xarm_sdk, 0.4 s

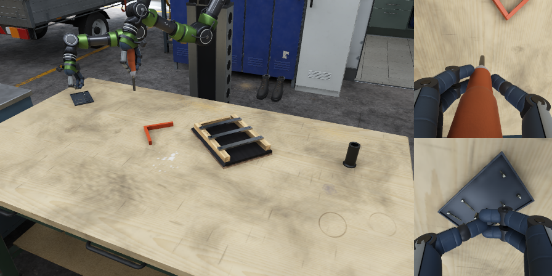R 530 -472 53, 0 14 -99, -97 -26 -3, 0, tips 0 -4 128, 12 4 130, -12 5 130. L 592 -77 245, 3 0 -100, 99 -11 3, 19, tips 0 17 145, 12 -20 146, -12 -20 147. Base. Camera 1759 776 764, -78 -33 -53, -39 92 0
right.set_servo_cartesian([530.0, -472.3, 52.6, -178.1, 8.1, -74.9])
right.set_gripper_position(0)
right.move_thumb(0.0, -3.5, 127.6)
right.move_index(11.5, 4.0, 130.0)
right.move_middle(-11.5, 4.8, 129.7)
left.set_servo_cartesian([592.0, -76.8, 245.5, 178.5, -0.2, 83.8])
left.set_gripper_position(131)
left.move_thumb(0.0, 16.9, 144.9)
left.move_index(11.5, -19.9, 146.1)
left.move_middle(-11.5, -19.5, 146.6)
base.move(0.0, 0.0, 0.0)

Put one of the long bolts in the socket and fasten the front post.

right.set_servo_cartesian([531.2, -466.1, 54.4, -177.4, 8.0, -73.1])
right.move_thumb(0.0, -2.3, 127.0)
right.move_index(11.5, 3.2, 129.5)
right.move_middle(-11.5, 2.8, 128.3)
left.set_servo_cartesian([592.0, -76.1, 245.1, 179.8, 0.4, 85.3])
left.set_gripper_position(33)
left.move_thumb(0.0, -3.3, 135.8)
left.move_index(11.5, -1.0, 138.2)
left.move_middle(-11.5, 0.3, 138.6)
base.move(0.0, -0.1, 0.0)
